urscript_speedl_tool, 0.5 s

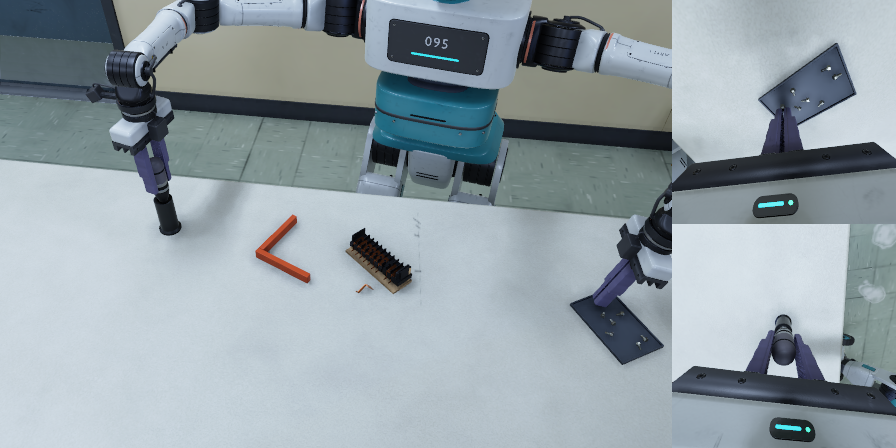R -363 826 961, 0 100 0, 40 -1 92, 35. L 513 935 745, -25 97 2, -8 0 -100, 3. Base. Camera 961, 0 70 71, 100 0 0

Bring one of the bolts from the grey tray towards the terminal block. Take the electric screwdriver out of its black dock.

speedl(in_tool([-0.009, -0.001, -0.154, 0.00, 0.00, 0.02]), a=5) # right
rq_move(204) # right
speedl(in_tool([-0.080, 0.005, -0.049, 0.07, -0.14, 0.66]), a=5) # left
rq_move(255) # left
set_base([0.000, 0.000, 0.000])
